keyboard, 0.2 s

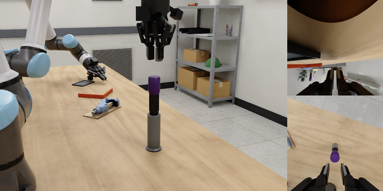R 31 107 781, 0 100 0, 64 0 -77, 28. L -236 362 1591, 65 47 -60, 70 -5 71, 6. Camera 1163, 0 29 96, 100 0 0

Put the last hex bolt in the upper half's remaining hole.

L> d3 r27 s19 i2 j3 x5
